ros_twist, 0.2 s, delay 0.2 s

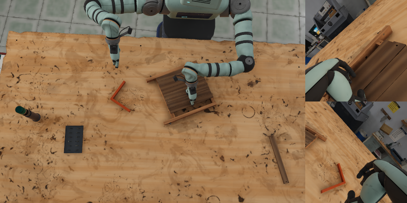R 487 -382 241, -1 0 -100, 100 0 -1, 20, tips 13 17 91, 14 62 91, 6 37 62. L 605 -5 38, 1 -5 -100, -93 -37 1, 20, tips 13 -16 91, 14 -62 92, 5 -37 61. Base. Camera 1000 -195 1466, -25 -1 -97, -5 100 1

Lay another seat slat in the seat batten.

right_twist: {linear: {x: 0.000, y: 0.000, z: 0.000}, angular: {x: 0.00, y: 0.00, z: 0.00}}
right_gripper: {position: 0.020}
right_thumb: {thumb_x: 0.000, thumb_y: 0.000, thumb_z: 0.000}
right_index: {index_x: 0.000, index_y: 0.000, index_z: 0.000}
right_middle: {middle_x: 0.000, middle_y: 0.000, middle_z: 0.000}
left_twist: {linear: {x: 0.031, y: -0.067, z: 0.097}, angular: {x: 0.00, y: 0.00, z: 0.00}}
left_gripper: {position: 0.020}
left_thumb: {thumb_x: 0.000, thumb_y: 0.000, thumb_z: 0.000}
left_index: {index_x: 0.000, index_y: 0.000, index_z: 0.000}
left_middle: {middle_x: 0.000, middle_y: 0.000, middle_z: 0.000}
cmd_vel: {linear: {x: 0.000, y: 0.000}, angular: {z: 0.00}}
